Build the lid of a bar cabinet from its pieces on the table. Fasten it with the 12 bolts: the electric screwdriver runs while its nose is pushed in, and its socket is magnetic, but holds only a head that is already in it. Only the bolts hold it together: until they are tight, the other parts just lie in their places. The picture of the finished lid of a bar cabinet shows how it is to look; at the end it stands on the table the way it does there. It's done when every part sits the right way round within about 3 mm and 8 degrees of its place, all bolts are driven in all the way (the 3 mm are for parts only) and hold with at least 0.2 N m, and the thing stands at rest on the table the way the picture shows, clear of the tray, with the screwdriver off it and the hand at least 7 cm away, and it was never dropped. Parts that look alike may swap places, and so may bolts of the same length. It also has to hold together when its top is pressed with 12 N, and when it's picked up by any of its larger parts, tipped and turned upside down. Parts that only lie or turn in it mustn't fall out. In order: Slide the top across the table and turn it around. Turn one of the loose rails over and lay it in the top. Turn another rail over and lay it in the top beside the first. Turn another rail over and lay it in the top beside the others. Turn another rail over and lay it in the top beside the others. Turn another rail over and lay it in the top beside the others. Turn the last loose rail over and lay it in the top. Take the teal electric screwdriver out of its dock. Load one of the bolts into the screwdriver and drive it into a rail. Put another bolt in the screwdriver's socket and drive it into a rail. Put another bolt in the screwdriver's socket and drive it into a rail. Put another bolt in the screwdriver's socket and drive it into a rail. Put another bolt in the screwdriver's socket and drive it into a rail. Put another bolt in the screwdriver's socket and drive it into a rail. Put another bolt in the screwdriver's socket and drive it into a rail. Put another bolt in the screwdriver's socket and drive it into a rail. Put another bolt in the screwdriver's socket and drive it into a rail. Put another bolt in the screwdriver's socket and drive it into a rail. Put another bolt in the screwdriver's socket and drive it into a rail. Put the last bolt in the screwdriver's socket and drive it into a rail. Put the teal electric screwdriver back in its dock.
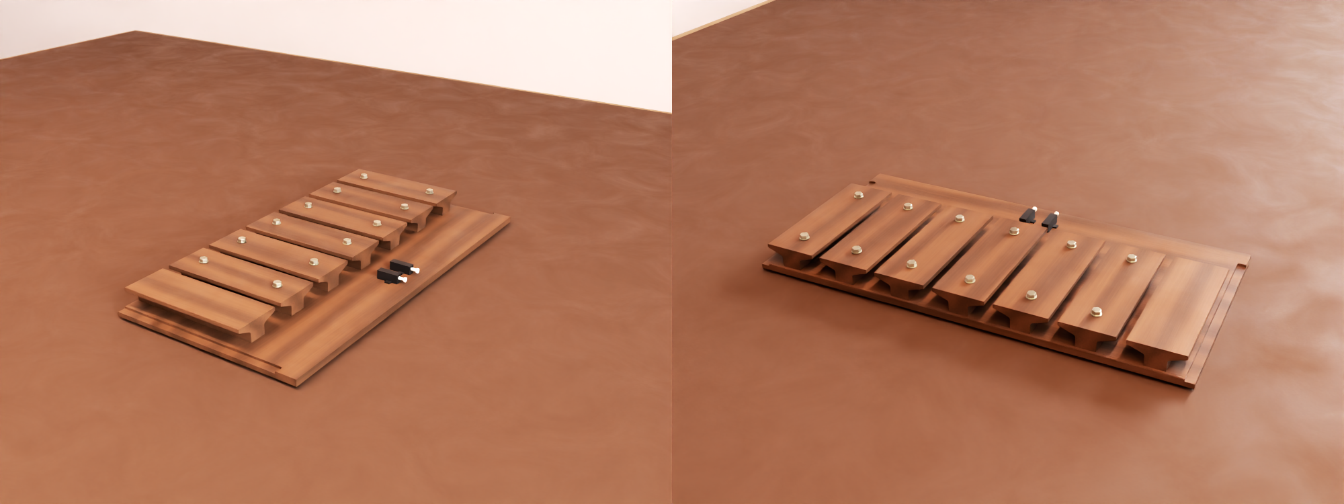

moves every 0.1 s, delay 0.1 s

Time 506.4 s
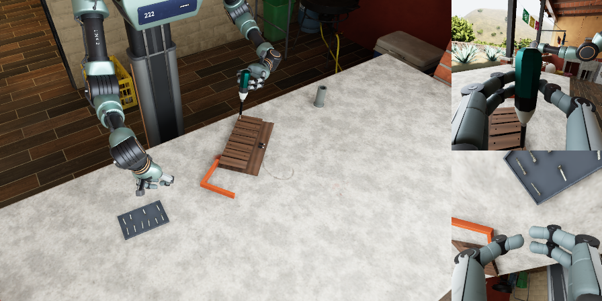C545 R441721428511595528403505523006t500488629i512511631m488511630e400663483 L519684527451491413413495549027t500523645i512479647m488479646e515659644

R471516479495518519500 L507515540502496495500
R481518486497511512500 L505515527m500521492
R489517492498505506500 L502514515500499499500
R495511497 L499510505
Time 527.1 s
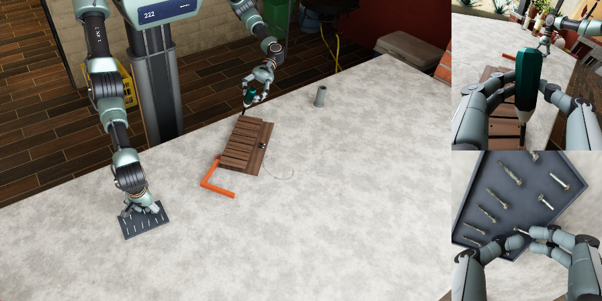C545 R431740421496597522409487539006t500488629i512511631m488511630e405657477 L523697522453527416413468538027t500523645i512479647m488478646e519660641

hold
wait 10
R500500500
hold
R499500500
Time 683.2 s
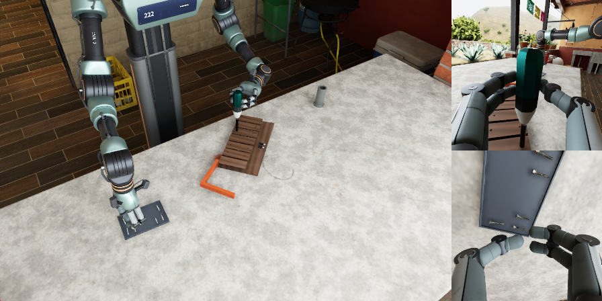C545 R425729399498599485575492434007t500488629i512511630m488511631e397662481 L512701516455493411411499545027t500525646i512481645m488480645e499672629

L499505502i500519493m500518494
hold
L500504502i500521492m500520493
hold
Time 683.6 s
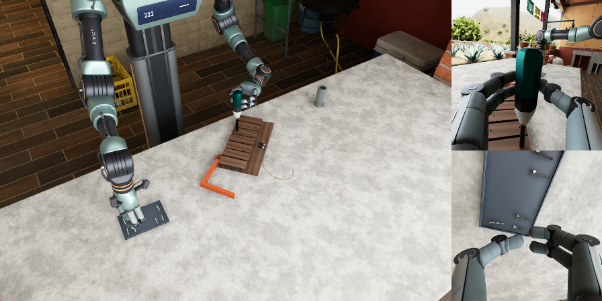C545 R425729400498599485575492434007t500488629i512511630m488511631e397662481 L511701516454493411411499546027t500523645i512479646m488479646e499672629

Li500522492
L500505502m500521492
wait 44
R500500501 L500504502
R500502501500499500500 L500501502
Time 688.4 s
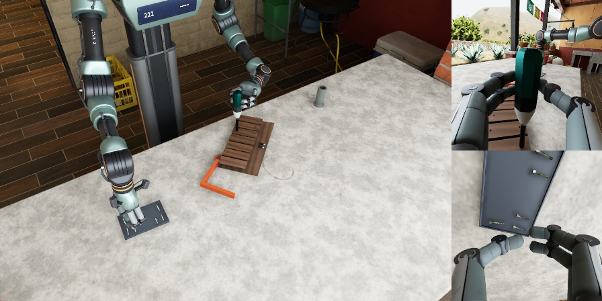C545 R425729400498599485575492434007t500488629i512511630m488511631e397662481 L511701516454493411411499546027t500523645i512479647m488479646e499672629

R501506501500498500500 L500498501502500500500
R502512500499495500500 L501497497504500501500
R502517501499494499500 L502497492507500502500
R501518501499495499500 L505498487511500503500
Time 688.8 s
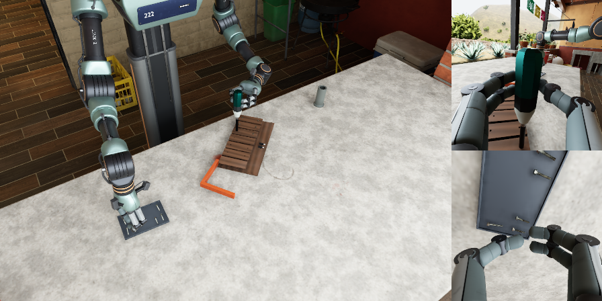C545 R426733399498599484578492438007t500488629i512511630m488511631e398662481 L512700515454496411411496546027t500523645i512479647m488478646e499672629

R501516501 L507499483515500505500
R501511501 L507500480517500506500
R500507501 L507501478518500506500
L506502479517500505500
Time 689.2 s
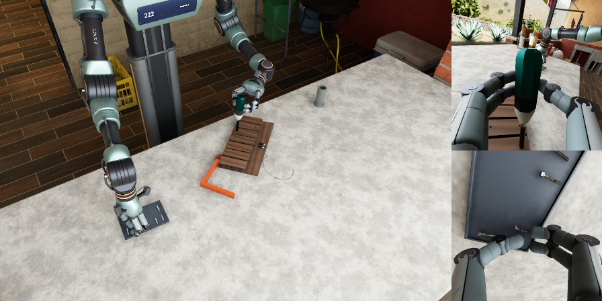C545 R426739400499599484579491440007t500488629i512511630m488511631e399661481 L514700508454512412412480543027t500523645i512479647m488478646e502674624

L506502483515499505500
L504500490510499503500
L502497497i500523491
L500493500501500500500
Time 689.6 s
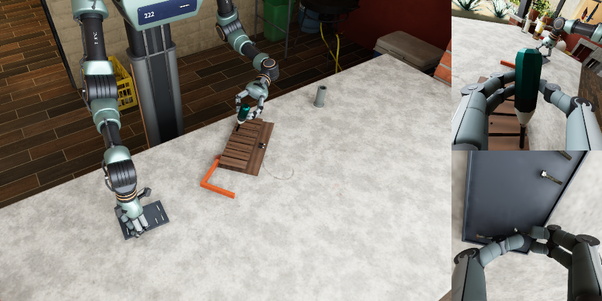C545 R426740399499599484579491440007t500488629i512511630m488511631e399661481 L516702502453525415413468538027t500523645i512479647m488478646e503675619

L500489501
L499487501
L499488501
hold
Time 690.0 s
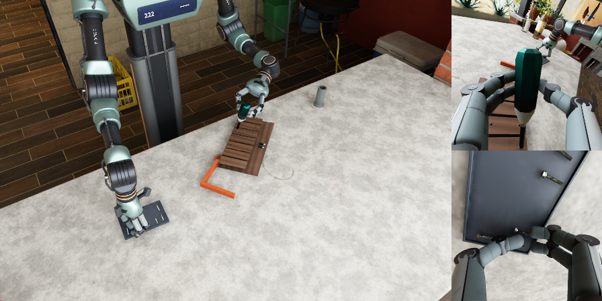C545 R426740399499599484579491440007t500488629i512511630m488511631e399661481 L517699502453526415413468538027t500523645i512479647m488478646e504675619

hold
hold
L500498501
hold
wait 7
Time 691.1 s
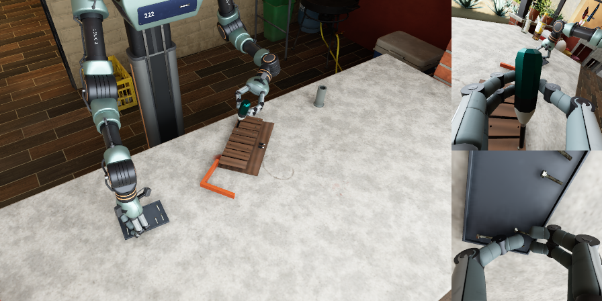C545 R426740399499599484579491440007t500488629i512511630m488511631e399661481 L517697501453526415413468538027t500523645i512479647m488478646e505675620

R499499502
R499500503
R498500503
R499500502
R499500501
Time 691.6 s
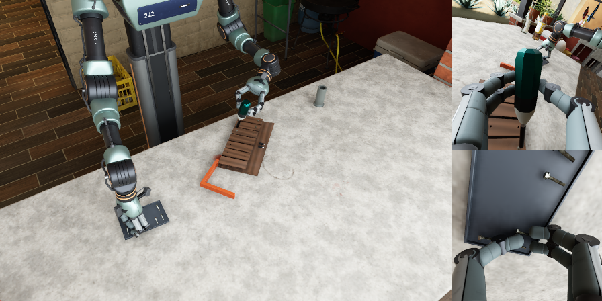C545 R426740400499599484579491440007t500488629i512511630m488511631e398662482 L517697501453526415413468538027t500523645i512479647m488478646e505675620

R500500501
R500500501
hold
R499500501t500506500i500495500m500494500
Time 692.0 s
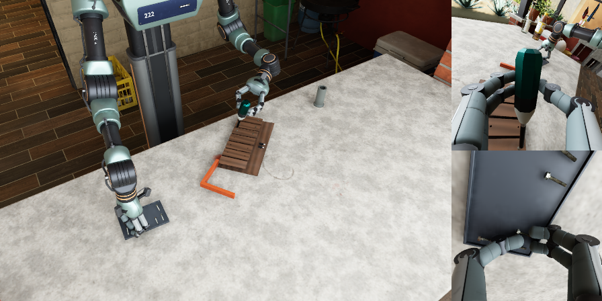C545 R426741400499599484579491440007t500488629i512511630m488511631e399662481 L517697501453526415413468538027t500523645i512479647m488478646e505675620

R499501501
hold
Rt500499500i500500501m500499499
Rt500501499i500499500m500498499
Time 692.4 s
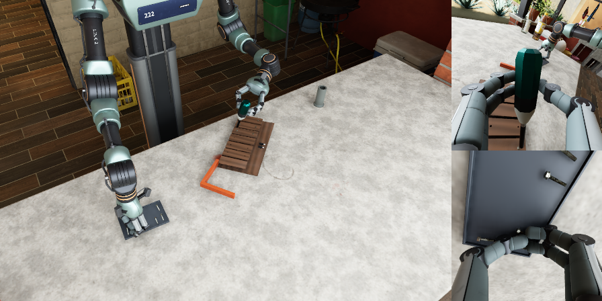C545 R426741400500599484579490440000t500493629i512506630m488506631e399662481 L517697501453526415413468538027t500523645i512479647m488478646e505675620

Rt500503498i500497499m500497498
Rt500505498m500496498
Rt500504498i500497499
Rt500502499i500499500m500498499
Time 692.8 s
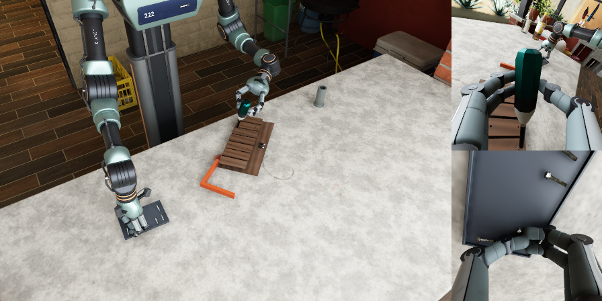C545 R426741400500599484579491440000t500495628i512505629m488504630e399662481 L517697501453526415413468538027t500523645i512479647m488478646e505675620

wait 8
Lt500474488
hold
hold
hold
hold
hold
hold
R500495501 L499497501
R500490501 L499496500
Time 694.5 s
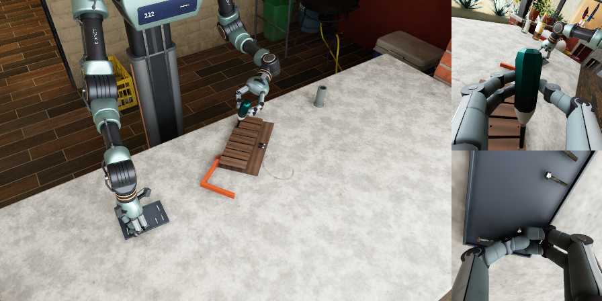C545 R426741400499599484579491440000t500495628i512505629m488504630e399662481 L517697501453526415413468538027t500523645i512479647m488478646e505675620

R504482504500502498500 L499493499
R510476509501505495500 L499489498499501501500
R520476520504512489500 L499486495498501502500
R528479530506518484500 L499486492497502502500
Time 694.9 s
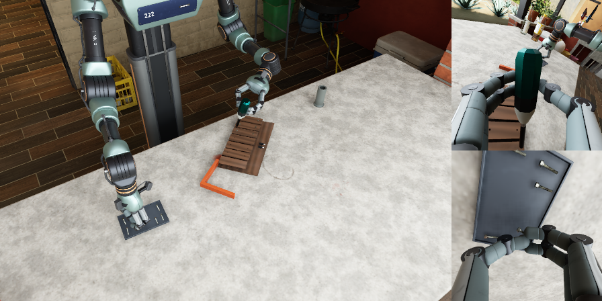C545 R429734403503599485576488436000t500495628i512505629m488504630e396664484 L516694500452525416414468539027t500523645i512479647m488478646e505675619

R534482538510524479500 L499484488495502503500
R536484539513527477500 L498483485493503504500
R534486538517529475500 L497481482490504505500
R531488535519528475500 L497482480489505506500
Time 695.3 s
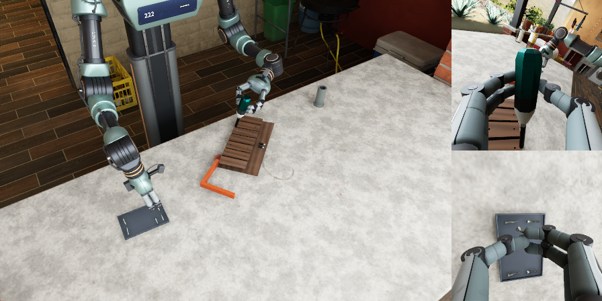C545 R443727418528596494544481412000t500495628i512505629m488504630e391669491 L516688495448516416417467545027t500523645i512479647m488478646e506676614

R529488535522528476500 L497482478488506506500
R529488535525527477500 L497484477488506506500
R530488535528526478500 L497484477487506507500
R530489533529524479500 L497484478487506508500
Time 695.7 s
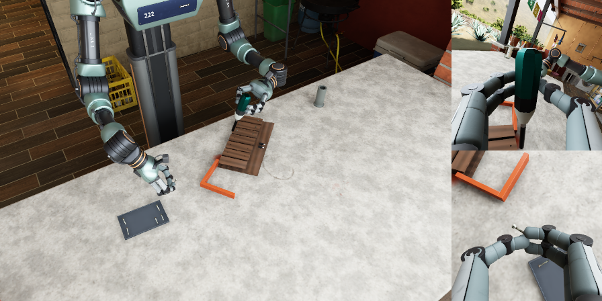C545 R458722434561579507499509400000t500495628i512505629m488504630e384673500 L514680484440494420425469558027t500523645i512479647m488478646e506678597

R532489535531522480500 L498481477487505507500
R534489537532519481500 L497480477488505507500
R536490537530515484500 L496480478489505506500
R538492536528512487500 L496481477489505506500
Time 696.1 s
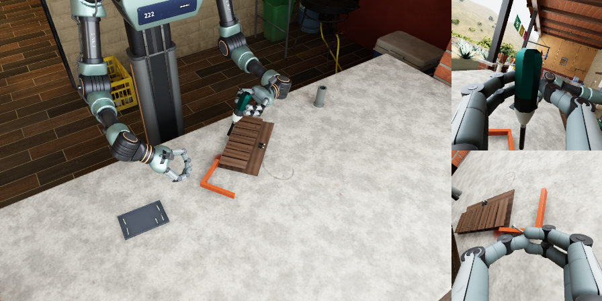C545 R471717447580558515482548414000t500495628i512505629m488504630e384675505 L513673476436476427432472568027t500523645i512479647m488478646e506678586

R535495530521508490500 L495483477491504505500
R531499523515505493500 L494486478493503504500
R521501514508502496500 L492494483495502503500
R512501507 L491502488497501502500
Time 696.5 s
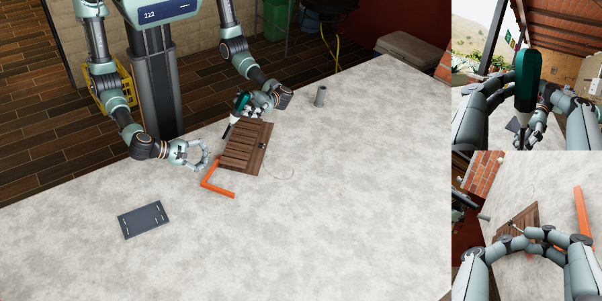C545 R486716458589541520481573434000t500495628i512505629m488504630e393678513 L511667465435462435438477575027t500523645i512479647m488478646e507674570

R505500503 L492507493
L493507498
L496506501
L498504501
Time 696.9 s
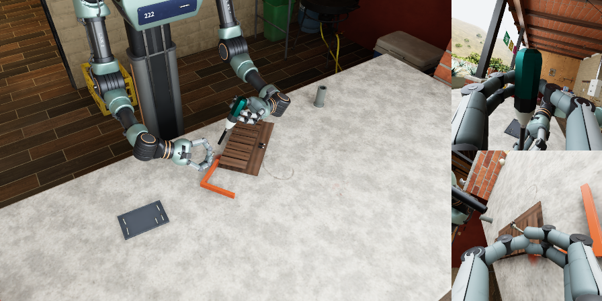C545 R487717459589541521482573434000t500495628i512505629m488504630e394678514 L508670463435461435439477575027t500523645i512479647m488478646e507673567

hold
R500499501 L499499501
hold
hold
L499498501499500500500t500474489
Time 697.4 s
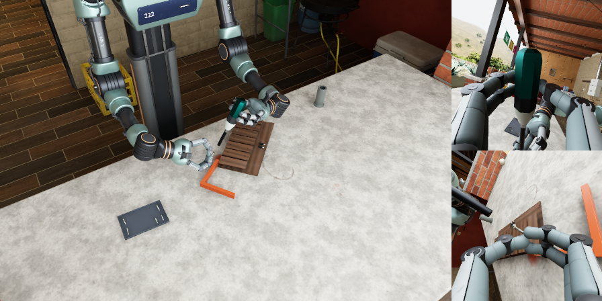C545 R487717459589541521482573434000t500495628i512505629m488504630e395678514 L508671463435461435438477575027t500523645i512479647m488478646e506673567

hold
hold
hold
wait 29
L498500501
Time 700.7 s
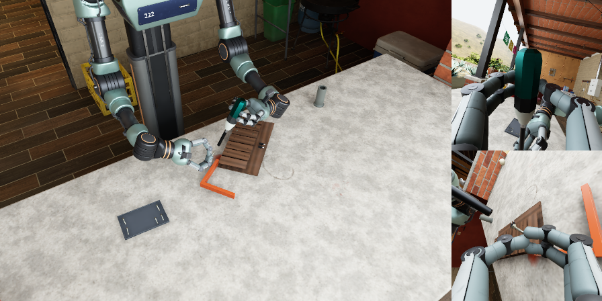C545 R487717459589541521482573434000t500495628i512505629m488504630e395678514 L508671463435461435438477576027t500523645i512479647m488478646e506673567

L496503500
L494506498
L493508497m500522491
L493507497
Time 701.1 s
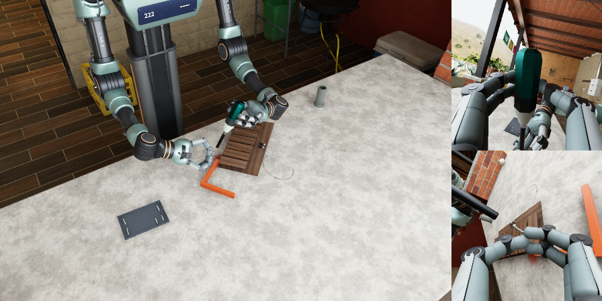C545 R487717459589541521482573434000t500495628i512505629m488504630e395678514 L506674462435461435439477576027t500523645i512479647m488478646e506672565

L495505498
hold
R499498501
hold
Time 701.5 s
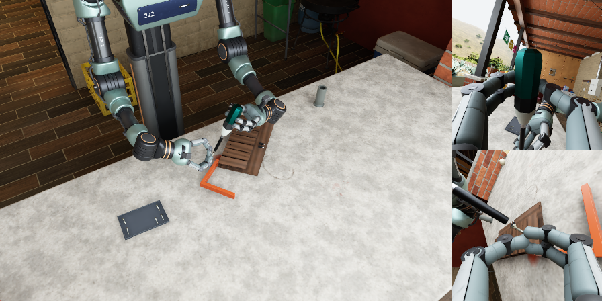C545 R487717459589541521482573434000t500495628i512505629m488504630e395678514 L505676461435460435439478576027t500523645i512479647m488478646e506672564

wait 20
R500499501
R501498500
R502497499
R502496500 Li500524490
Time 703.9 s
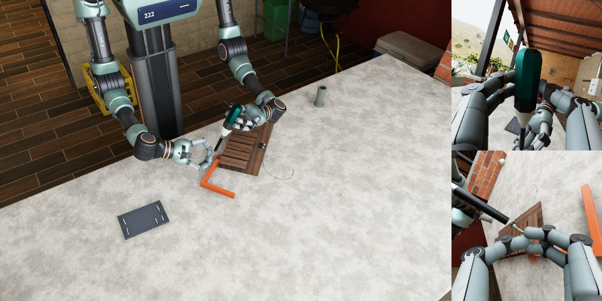C545 R488716458589541521482573434000t500495628i512505629m488504630e395677513 L505676461435461435438477576027t500523645i512479647m488478646e506672564

hold
R501497502
R500497502
hold
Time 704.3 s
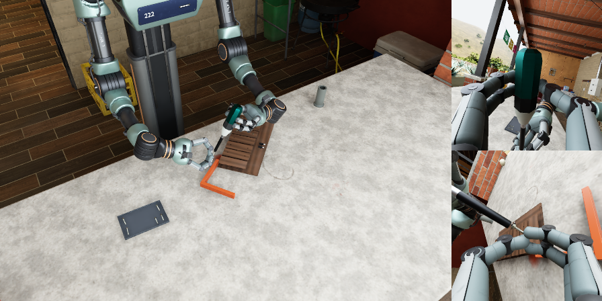C545 R488715458589541521482573434000t500495628i512505629m488504630e395678513 L505676461435461435438477576027t500523645i512479647m488478646e506672564

R499498501
R500498501
R500497501
R501497502
R500497502
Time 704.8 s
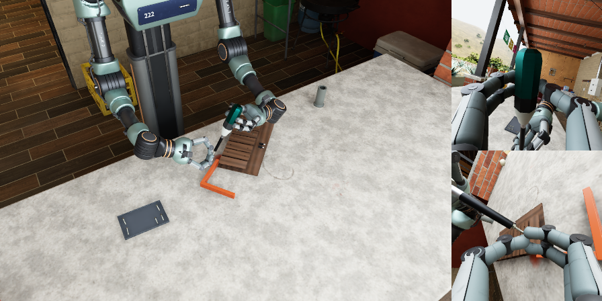C545 R488715458589541521482573434000t500495628i512505629m488504630e395678513 L505676461435461435438477576027t500523645i512479647m488478646e506672564

R500497502
Rt500502499i500498499m500497499
hold
Rt500503499i500497499
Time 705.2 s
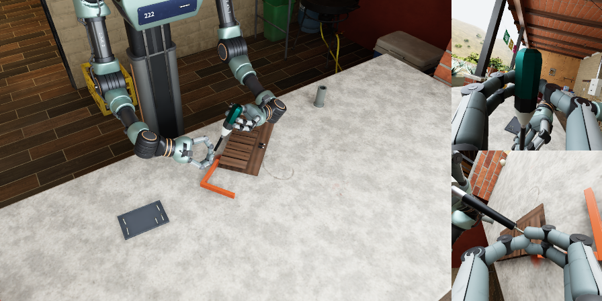C545 R489714459589541521482573434000t500495628i512504630m488503630e395678514 L505676461435461435439477576027t500523645i512479647m488478646e506672564

Rt500503498
Rm500497498
hold
hold
hold
hold
hold
hold
hold
Rt500503498
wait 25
Rt500499500i500501500m500501500
Rt500495501i500505501m500506501
Rt500493501i500507501m500508501
hold
hold
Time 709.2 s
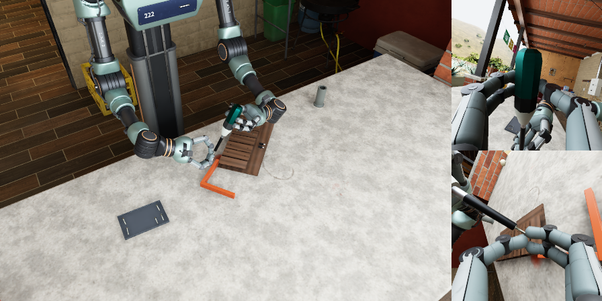C545 R489714459589541521482573434000t500491629i512508630m488507630e395678514 L505676461435461435438477576027t500523645i512479647m488478646e506672564

hold
hold
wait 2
R498498501 L499496501
R494497500 L500493502
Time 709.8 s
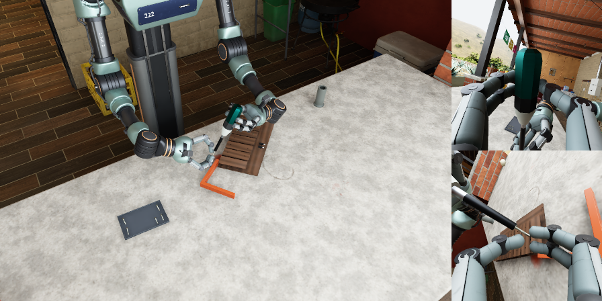C545 R489714459589541521482573434006t500488629i512511631m488511631e395678514 L505676461435461435438477576027t500523645i512479647m488478646e506672564

R488495497498500501500 L503491506
R481494492494499502500 L509490513501498499500
R475495484486496505500 L514493523501495496500
R471499475476491509500 L517500533502493493500
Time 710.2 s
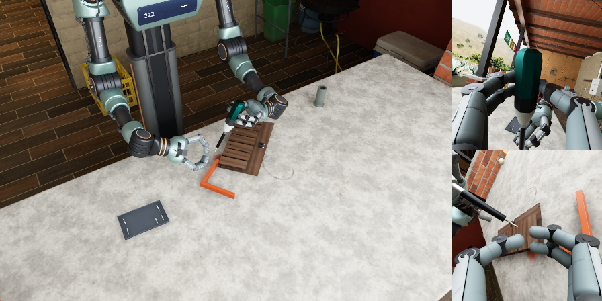C545 R481713455587546519481566427006t500488629i512511631m488511631e389677512 L509673466436463433436478573027t500523645i512479647m488478646e505674571

R472502470469488513500 L519507540503490491500
R474505469467485515500 L520512544504488489500
R477505471467483516500 L519513545504488488500
R477505471468480518500 L519514546504488487500
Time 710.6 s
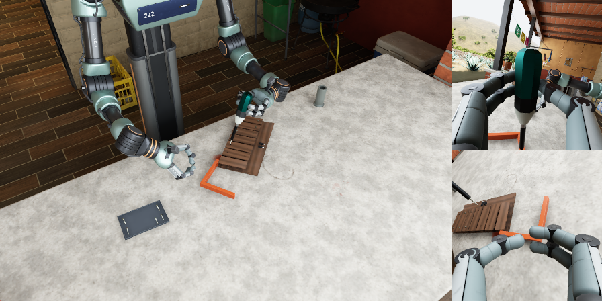C545 R471715443575566511487530405006t500488629i512511631m488511631e387676506 L516677481442475423424484563027t500523645i512479647m488479646e506678587

R478505472470478519500 L518514543504488487500
R478506472472477520500 L517516541504489488500
R480505473474476521500 L515518535503492491500
R482504473477475522500 L511519526502495494500
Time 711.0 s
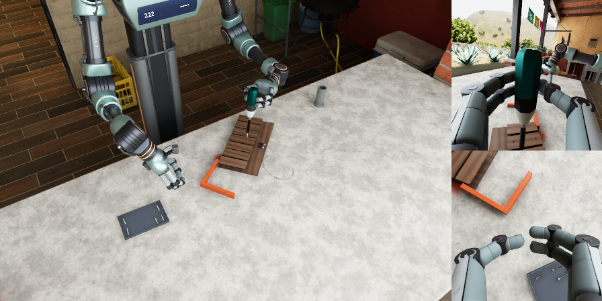C545 R461718430549587497521485404006t500488629i512511631m488511631e391673500 L525685499452491413412496548027t500523645i512479647m488479646e510675616

R482504473479473523500 L507517516501497496500
R480504473481472524500 L502512507
R478506471484472525500 L499507503
R476509468487473525500
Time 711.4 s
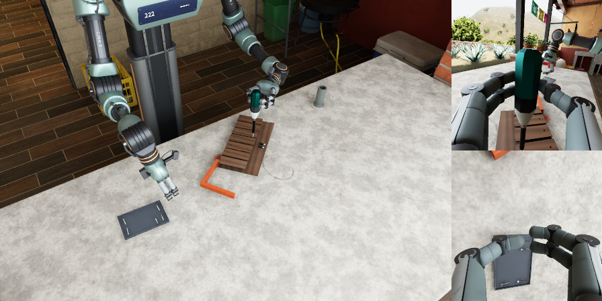C545 R452721417521597486563476426006t500488629i512511631m488511631e400670494 L527692503455493411411499546027t500523645i512479647m488479646e511674619

R476513469489476522500
R481516476493482516500
R487517485496489511500
R493514493
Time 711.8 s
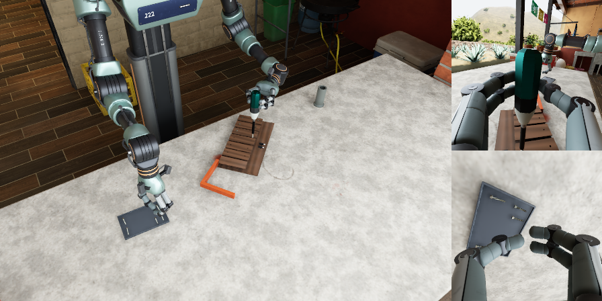C545 R444727407501598479585488449006t500488629i512511631m488511631e405666489 L527692503454493411411499546027t500523645i512479647m488479646e510674619

R497510499
R499505501
R500501502500500500500
hold
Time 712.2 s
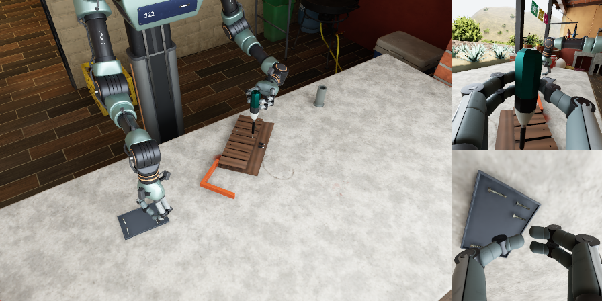C545 R443730406500598478585488449006t500488629i512511631m488511631e405666489 L527692503454493411411499546027t500523645i512479647m488479646e510674619

hold
hold
hold
hold
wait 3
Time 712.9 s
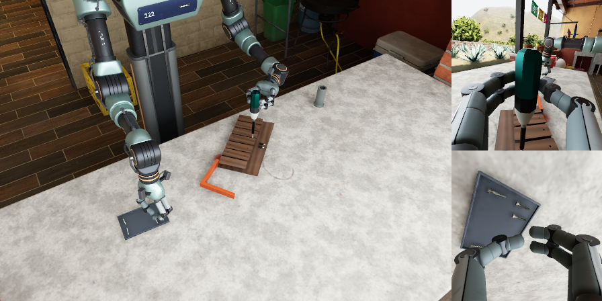C545 R443730406500598478586489450006t500488629i512511631m488511631e405666489 L527692503454493411411499546027t500523645i512479647m488479646e510674619

hold
hold
hold
hold
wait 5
